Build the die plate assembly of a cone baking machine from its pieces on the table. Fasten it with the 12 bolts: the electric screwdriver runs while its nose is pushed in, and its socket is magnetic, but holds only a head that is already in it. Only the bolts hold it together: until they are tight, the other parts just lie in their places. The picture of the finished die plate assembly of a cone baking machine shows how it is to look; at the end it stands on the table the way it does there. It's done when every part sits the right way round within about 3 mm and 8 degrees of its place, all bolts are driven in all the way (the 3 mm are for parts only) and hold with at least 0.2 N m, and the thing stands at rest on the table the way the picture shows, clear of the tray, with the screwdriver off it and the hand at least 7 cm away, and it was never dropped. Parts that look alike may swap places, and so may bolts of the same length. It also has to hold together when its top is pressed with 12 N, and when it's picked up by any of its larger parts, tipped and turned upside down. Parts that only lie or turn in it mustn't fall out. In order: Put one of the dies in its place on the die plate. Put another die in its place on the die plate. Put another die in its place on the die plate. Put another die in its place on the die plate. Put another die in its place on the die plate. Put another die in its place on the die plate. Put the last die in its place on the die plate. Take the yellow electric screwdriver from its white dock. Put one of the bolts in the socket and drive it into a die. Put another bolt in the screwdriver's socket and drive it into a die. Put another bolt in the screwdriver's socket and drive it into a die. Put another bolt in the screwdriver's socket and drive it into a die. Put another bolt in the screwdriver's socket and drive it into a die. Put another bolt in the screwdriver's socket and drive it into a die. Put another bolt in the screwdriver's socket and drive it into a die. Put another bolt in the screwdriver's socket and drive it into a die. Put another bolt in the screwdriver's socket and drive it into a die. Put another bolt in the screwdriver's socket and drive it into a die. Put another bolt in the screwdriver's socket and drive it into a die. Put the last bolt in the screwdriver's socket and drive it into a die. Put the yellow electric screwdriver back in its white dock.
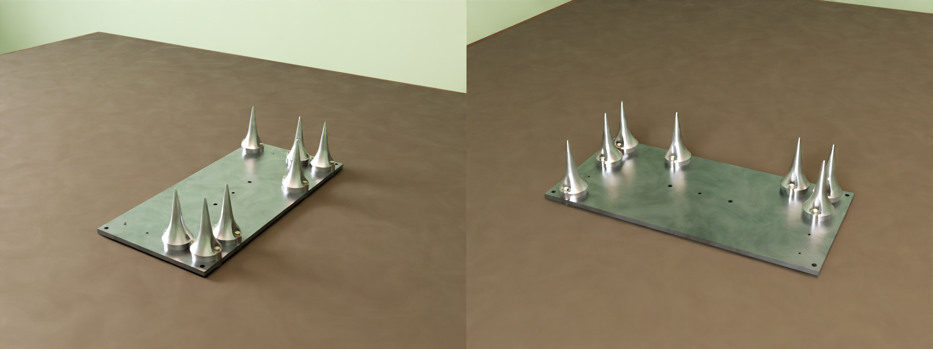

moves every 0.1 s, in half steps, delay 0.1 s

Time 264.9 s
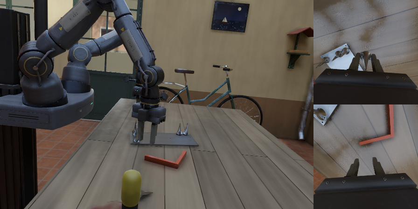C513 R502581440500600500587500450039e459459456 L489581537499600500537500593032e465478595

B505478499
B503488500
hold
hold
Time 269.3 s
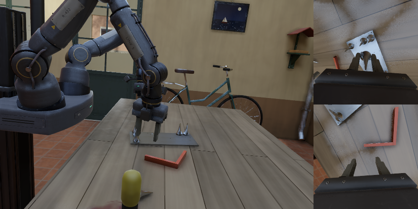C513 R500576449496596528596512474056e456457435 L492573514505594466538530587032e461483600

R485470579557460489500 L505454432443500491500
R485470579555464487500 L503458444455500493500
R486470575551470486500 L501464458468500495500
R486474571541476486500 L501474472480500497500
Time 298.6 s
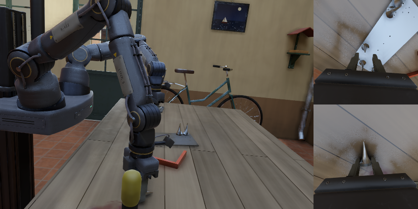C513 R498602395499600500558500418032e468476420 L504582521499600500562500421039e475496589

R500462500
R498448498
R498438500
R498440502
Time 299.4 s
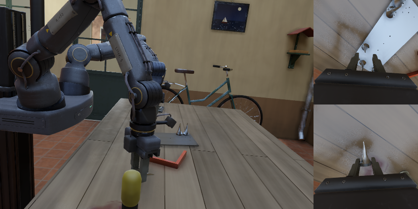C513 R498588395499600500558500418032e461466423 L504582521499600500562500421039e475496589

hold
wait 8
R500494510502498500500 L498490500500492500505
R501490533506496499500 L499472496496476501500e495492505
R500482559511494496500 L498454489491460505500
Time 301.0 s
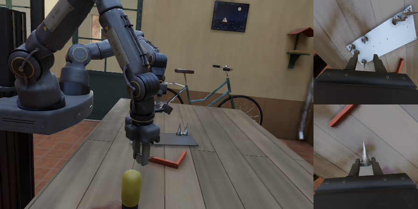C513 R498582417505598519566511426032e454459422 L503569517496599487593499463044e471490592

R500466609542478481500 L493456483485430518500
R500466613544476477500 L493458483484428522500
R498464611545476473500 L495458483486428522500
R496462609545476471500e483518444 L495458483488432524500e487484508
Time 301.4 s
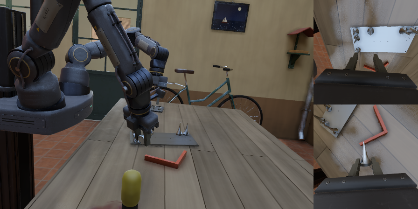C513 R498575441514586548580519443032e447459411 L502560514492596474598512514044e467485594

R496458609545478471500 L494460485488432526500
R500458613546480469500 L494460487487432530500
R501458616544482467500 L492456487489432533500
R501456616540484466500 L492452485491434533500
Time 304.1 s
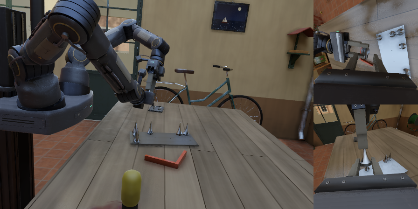C513 R498555497527531591596500472032e455488390 L498550499486584447524555580044e465479592

L493524481
L495514491
L497508495
L498504498
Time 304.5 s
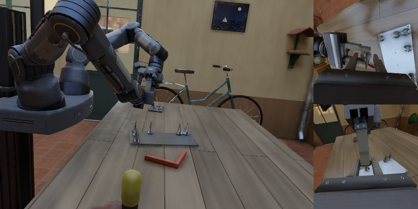C513 R498555498526531591596500472032e455488390 L498555495486584447524555580044e467481590

R498498500
hold
L498498500500500500460
L498500500500500500460
L498500500500500500460
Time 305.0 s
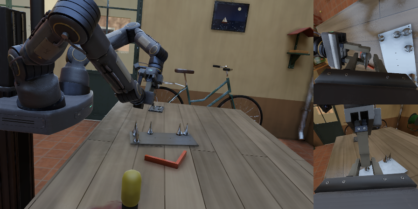C513 R498555497526531591596500472032e455488390 L498555495486584447524555580044e468481590

hold
L498498502500500500460
L498498502500500500490
L498498502500500500490
L498498500500500500490
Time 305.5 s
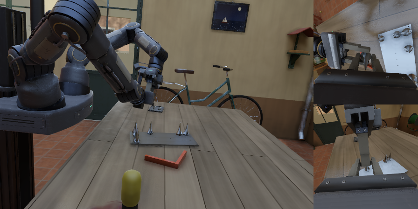C513 R498555497526531591596500472032e455488390 L498555495486584447524555580032e468481590

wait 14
R498498502500500500516
hold
hold
hold
hold
R498500500
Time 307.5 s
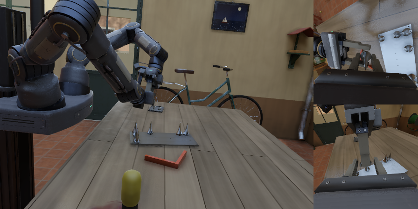C513 R498555498526531591596500472048e455488390 L498555495486584447524555580032e468481590

R497498495
R492492474
R484482451
R478474425
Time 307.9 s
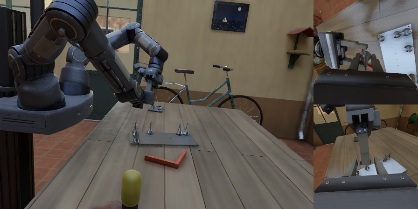C513 R497554492527531591596500472048e451483389 L498555495486584447524555580032e468481590

R474472413498500502500 L502500502500498500500
R479480419487500508500 L519508509504492503500
R484492435471502514500 L538520516509484508500
R490500438456504523500 L557534526518472513500
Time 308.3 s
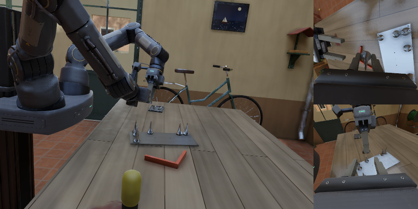C513 R493550476525541588596502471048e438467392 L502557496487585449518553583032e469481589

R491502432443506529500 L569544534525458518500
R489500429434508530500 L575544539529446519500e526502454
R489498431432510529500 L575540539532442517500
R487496429432512529500 L573538538532438515500
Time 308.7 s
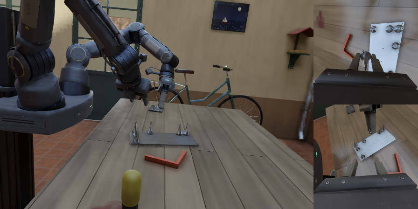C513 R491550462517578560593508464048e428448411 L517567504490592462481535591032e474482580

R489494429433514527500 L571534536530438513500
R488494423433514525500 L573532536529436511500
R490492423436512522500 L571532534529436509500
R492492428449510516500 L569532534528436505500e526522441
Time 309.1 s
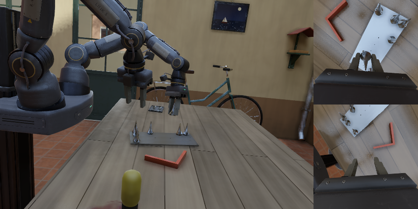C513 R488549446504598518588505452048e426443422 L532574511495598479439513578032e479483567

R492492440462508512500 L570534532528436503500
R494494465479504507500 L570544532524440500500
R496498489 L566556527521448497500
R498500502498500500500 L549566522515462496500
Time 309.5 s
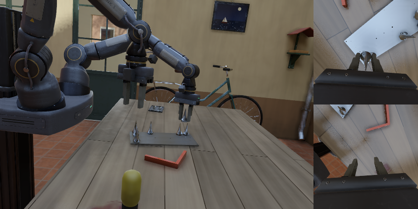C513 R488548438500600501585501448048e426442424 L547583517499600496412501547032e485491555

L532570515511474498500
L515560509
L504544503
L498522500500500498500
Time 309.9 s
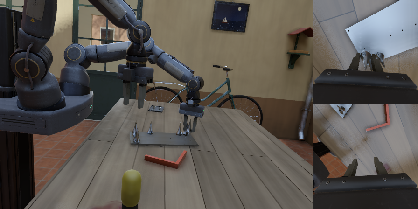C513 R488548438500600500585500448048e426442424 L551596519500600500407500537032e488501550

L498506500
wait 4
R498498500
hold
hold
hold
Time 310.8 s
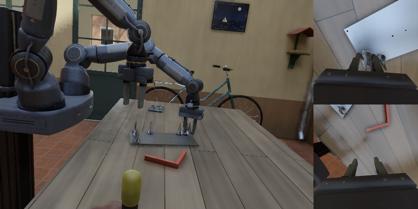C513 R488548438500600500585500448048e426442424 L551597519501600500407500537032e488501550

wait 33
L498500502
L496508501
L496516501
L498516500
L498510500
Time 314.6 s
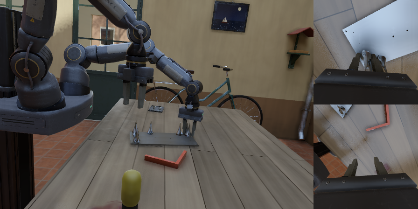C513 R488548438500600500585500448048e426442424 L551600519500600501407500537032e489503550

L498504502
L496504501
L498504502
L498504500
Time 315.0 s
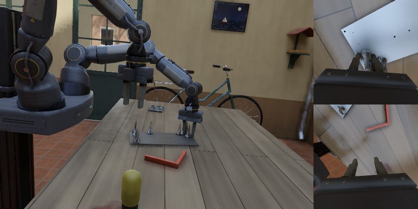C513 R488548438500600500585500448048e426442424 L551601519501600501407500537032e489504550

hold
L498502500
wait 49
L498502500498500500514
L498502500498500500507
hold
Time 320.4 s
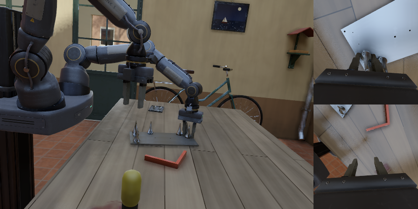C513 R488548438500600500585500448048e426442424 L551601519501600500407501537032e489504550

hold
hold
hold
R498498498500500500510 L498496502
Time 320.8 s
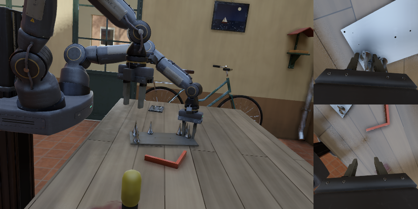C513 R488548438500600500585500448048e426442424 L551602519501600500407501537039e489504550

R499498480500502500500 L498482502e499496508
R501498456500506500500 L498466502
R504496428500512500500 L498448502
R505496408500518500500 L498436500
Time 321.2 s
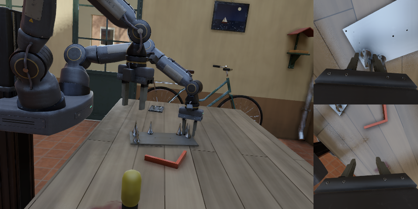C513 R488548430499600501583501445058e425443422 L551596520501600500407501537039e488501551

R507496396498524500500 L498426500
R509498394498526500500 L496424499
R511500394500530500500 L498446502
R509502394500532500500 L498478502
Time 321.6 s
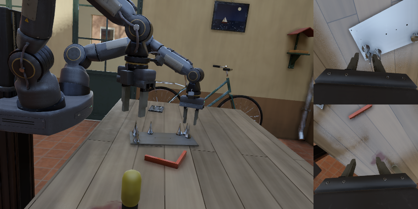C513 R491547408499600501571501430058e427444418 L551582519501600500407501537039e486492552

R509502396498534500500
R507500396498536500500
R505500395498536500500
R507498398500536500500
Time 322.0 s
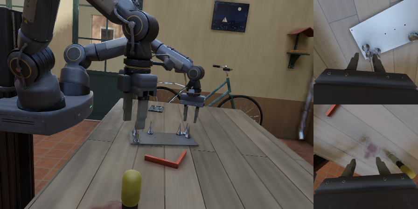C513 R493548386499600500551501414058e432448414 L551582519501600500407501537039e486492552

R509498396500534500500
R509500394498532500500
R509500394498530500500
R511498398498528500500
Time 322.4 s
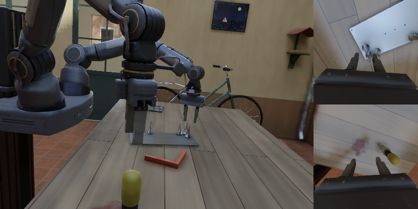C513 R495548363499600500530501404058e439456407 L551582519501600500407501537039e486492552

R510500402498524500500
R509502410498518500500
R505506430500512500500
R504510454500508498500
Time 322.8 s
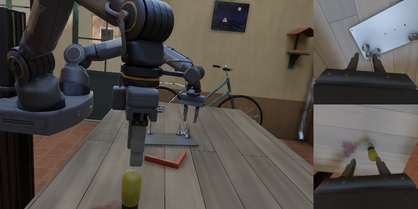C513 R497549345498600500516501401058e446467399 L551582519501600500407501537039e485492552

R502508478
hold
R498496502498500500500
hold
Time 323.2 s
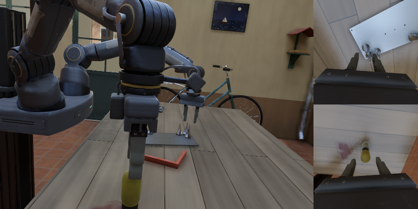C513 R497550342499600500514501401058e447469397 L551582519501600500407501537039e485492552

hold
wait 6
R497504504
R497518504
R498536502e514514498
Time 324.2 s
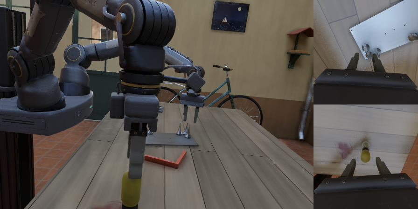C513 R497551342499600500514500401058e447469397 L551582519501600500407501537039e486492552

R498554500
R500566500
R498570502
R497560504
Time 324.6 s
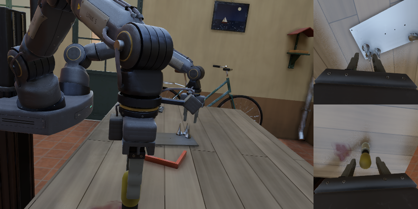C513 R498563341499600500514500401058e450474395 L551582519501600500407501537039e486492552

R497546504
R498530502
R498518502
R498510502
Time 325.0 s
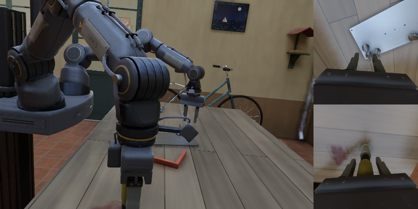C513 R497572342499600500514500401058e452477394 L551582519501600500407501537039e486492552

R498506502
R498504502
hold
hold
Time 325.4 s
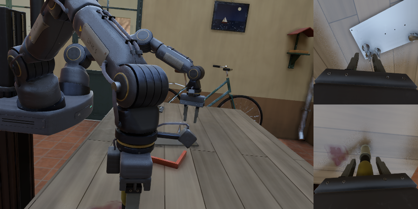C513 R497574342499600500514500401058e452478394 L551582519501600500407501537039e486492552

R498498502500500500460
R498498502500500500460
R498498502500500500460
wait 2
R500498502500500500460
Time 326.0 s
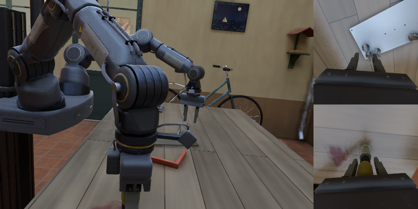C513 R497574342499600501514501401035e452478394 L551582519501600500407501537039e486492552

R498498500498500500465
hold
R498496500
R500482500
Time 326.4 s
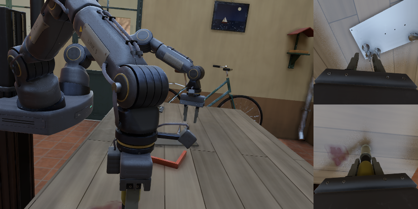C513 R497574342499600500514500401035e452478394 L551582519501600500407501537039e486492552

R500462500
R500430502
R497404504
R495388503
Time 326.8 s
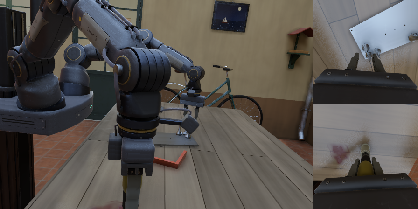C513 R497562342499600500514500401035e449472396 L551582519501600500407501537039e486492552

R495388503
R497396504
R497414506
R497446506
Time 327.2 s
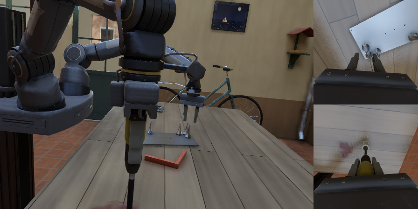C513 R497542342499600500514500401035e445466399 L551582519501600500407501537039e486492552

hold
hold
hold
hold
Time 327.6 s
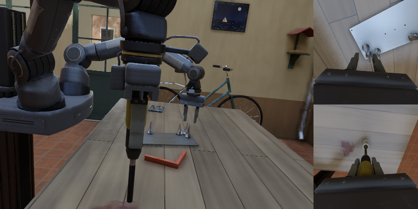C513 R497539342499600500514500401035e445465399 L551582519501600500407501537039e486492552

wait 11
B500504500
B500514501
B500527501
B500539502
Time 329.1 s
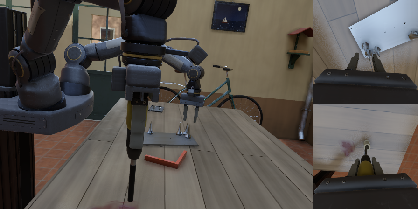C513 R497540347499600500514500401035e445465405 L551582525501600500407501537039e486492558

B499550503
R497494504 B499558503
B499564503
B500566504
